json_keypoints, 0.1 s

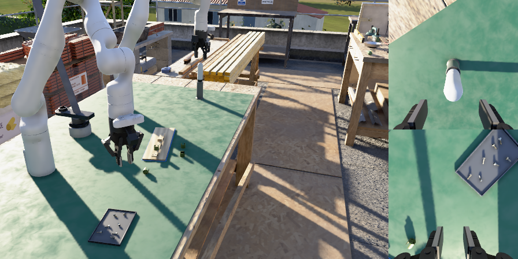R 459 -390 163, 0 0 -100, -63 -77 0, 26. L 384 659 261, 0 0 -100, 86 -50 0, 64. Camera 958 -1223 702, -28 86 -42, 95 31 1
{"right": {"points": [458.5, -390.0, 283.4, 473.3, -372.3, 163.4, 444.0, -407.9, 163.4]}, "left": {"points": [383.9, 659.6, 381.2, 420.4, 638.0, 261.3, 347.6, 680.5, 261.1]}}

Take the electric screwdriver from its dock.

{"left": {"points": [384.6, 660.2, 358.9, 421.2, 638.7, 239.1, 348.4, 681.1, 238.8]}}
